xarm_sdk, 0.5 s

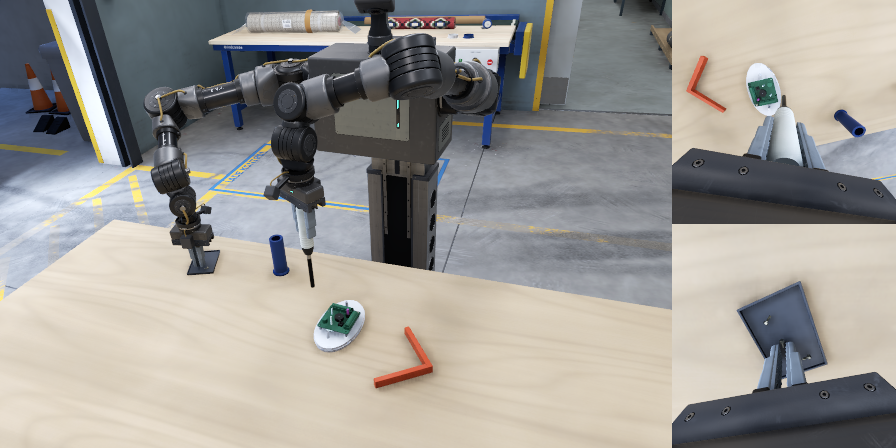R 423 -447 15, 0 0 -100, -29 96 0, 8. L 501 -13 266, 0 0 -100, -42 -91 0, 30. Base. Camera 1323 507 865, -75 -40 -52, -43 90 -7
right.set_servo_cartesian([423.0, -447.3, 15.0, -180.0, 0.0, -163.1])
right.set_gripper_position(62)
left.set_servo_cartesian([501.3, -12.6, 266.4, -179.9, 0.2, -24.9])
left.set_gripper_position(233)
base.move(0.0, 0.0, 0.0)

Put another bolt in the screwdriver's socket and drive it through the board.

right.set_servo_cartesian([420.5, -448.2, 13.7, -180.0, -0.1, -163.1])
right.set_gripper_position(54)
left.set_servo_cartesian([501.3, -12.9, 267.1, -179.9, 0.2, -24.9])
left.set_gripper_position(155)
